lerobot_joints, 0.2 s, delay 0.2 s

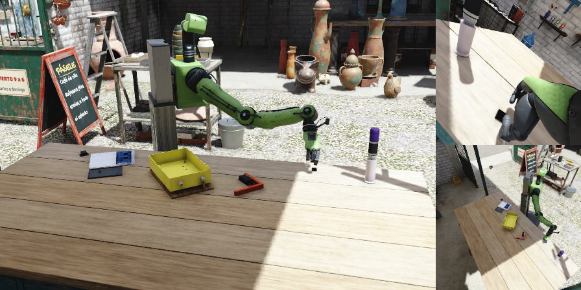R joints 45 53 48 -93 69, 442 -716 793, 0 0 -100, -31 -95 0, 17, tips 17 25 106, 17 69 108, 6 43 74, -10 40 66. Torso joints 521. Base. Camera -387 -2337 1590, 22 90 -37, 97 -25 -3
{"j1.pos": 45.3, "j2.pos": 53.3, "j3.pos": 48.2, "j4.pos": -92.7, "j5.pos": 69.1, "grip.pos": 18, "thumb_x.pos": 17.1, "thumb_y.pos": 24.5, "thumb_z.pos": 106.5, "index_x.pos": 16.9, "index_y.pos": 69.4, "index_z.pos": 107.9, "middle_x.pos": 6.4, "middle_y.pos": 43.4, "middle_z.pos": 74.5, "ring_x.pos": -10.0, "ring_y.pos": 40.5, "ring_z.pos": 66.2, "t1.pos": 520.6, "forward.pos": 0.0, "left.pos": 0.0, "turn_left.pos": 0.0}

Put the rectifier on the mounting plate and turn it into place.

{"j1.pos": 45.0, "j2.pos": 52.9, "j3.pos": 47.8, "j4.pos": -92.1, "j5.pos": 69.5, "grip.pos": 18, "thumb_x.pos": 16.9, "thumb_y.pos": 25.2, "thumb_z.pos": 106.4, "index_x.pos": 17.0, "index_y.pos": 70.1, "index_z.pos": 107.4, "middle_x.pos": 6.4, "middle_y.pos": 43.5, "middle_z.pos": 74.9, "ring_x.pos": -10.0, "ring_y.pos": 40.4, "ring_z.pos": 66.7, "t1.pos": 520.5, "forward.pos": 0.0, "left.pos": 0.0, "turn_left.pos": 0.0}
